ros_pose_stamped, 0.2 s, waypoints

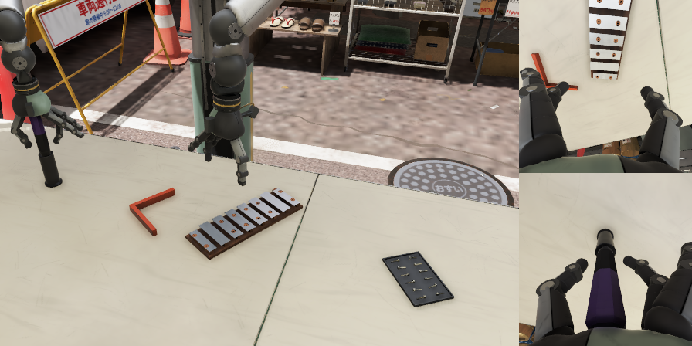R 565 -266 141, -1 0 -100, -59 81 0, 54, tips 0 -36 145, 23 102 129, 0 35 147, -23 103 129. L 618 288 198, 8 -4 -100, 53 84 1, 110, tips 0 65 145, 23 -96 135, 0 -63 147, -23 -103 129. Base. Camera 1494 639 808, -80 -24 -56, -29 96 1
right_pose: {position: {x: 0.5655, y: -0.2657, z: 0.1414}, orientation: {x: 0.308, y: -0.951, z: -0.001, w: 0.003}}
right_gripper: {position: 0.0536}
right_thumb: {thumb_x: 0.0000, thumb_y: -0.0364, thumb_z: 0.1451}
right_index: {index_x: 0.0230, index_y: 0.1019, index_z: 0.1293}
right_middle: {middle_x: 0.0000, middle_y: 0.0348, middle_z: 0.1465}
right_ring: {ring_x: -0.0230, ring_y: 0.1027, ring_z: 0.1289}
left_pose: {position: {x: 0.6175, y: 0.2880, z: 0.1980}, orientation: {x: 0.278, y: 0.959, z: -0.008, w: 0.046}}
left_gripper: {position: 0.1103}
left_thumb: {thumb_x: 0.0000, thumb_y: 0.0648, thumb_z: 0.1453}
left_index: {index_x: 0.0230, index_y: -0.0959, index_z: 0.1349}
left_middle: {middle_x: 0.0000, middle_y: -0.0632, middle_z: 0.1466}
left_ring: {ring_x: -0.0230, ring_y: -0.1026, ring_z: 0.1292}
base: {forward: 0.0000, left: 0.0000, turn_left: 0.000}

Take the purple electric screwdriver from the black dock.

right_pose: {position: {x: 0.5676, y: -0.2653, z: 0.1385}, orientation: {x: 0.308, y: -0.951, z: -0.002, w: 0.003}}
right_gripper: {position: 0.0540}
right_thumb: {thumb_x: 0.0000, thumb_y: -0.0370, thumb_z: 0.1456}
right_index: {index_x: 0.0230, index_y: 0.1023, index_z: 0.1291}
right_middle: {middle_x: 0.0000, middle_y: 0.0347, middle_z: 0.1461}
right_ring: {ring_x: -0.0230, ring_y: 0.1031, ring_z: 0.1286}
left_pose: {position: {x: 0.6176, y: 0.2880, z: 0.1979}, orientation: {x: 0.278, y: 0.959, z: -0.008, w: 0.046}}
left_gripper: {position: 0.1105}
left_thumb: {thumb_x: 0.0000, thumb_y: 0.0654, thumb_z: 0.1452}
left_index: {index_x: 0.0230, index_y: -0.1002, index_z: 0.1307}
left_middle: {middle_x: 0.0000, middle_y: -0.0636, middle_z: 0.1473}
left_ring: {ring_x: -0.0230, ring_y: -0.1027, ring_z: 0.1294}
base: {forward: 0.0000, left: 0.0001, turn_left: 0.000}
